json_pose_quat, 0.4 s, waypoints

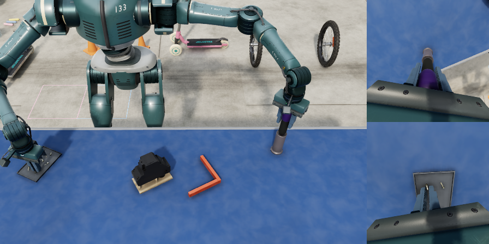R 491 -277 22, 0 0 -100, -25 -97 0, 8. L 396 656 165, 0 0 -100, -65 -76 0, 35. Base. Camera 1233 290 1035, -69 -1 -72, 0 100 -1
{"right": {"position": [0.491, -0.277, 0.022], "rotation": [0.001, -0.992, 0.128, 0.002], "gripper": 0.008}, "left": {"position": [0.396, 0.656, 0.165], "rotation": [0.001, -0.939, 0.345, 0.001], "gripper": 0.035}, "base": [0.000, 0.000, 0.000]}

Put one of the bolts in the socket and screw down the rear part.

{"right": {"position": [0.491, -0.278, 0.015], "rotation": [0.001, -0.992, 0.129, 0.001], "gripper": 0.009}, "left": {"position": [0.395, 0.655, 0.165], "rotation": [0.000, -0.939, 0.344, 0.002], "gripper": 0.000}}
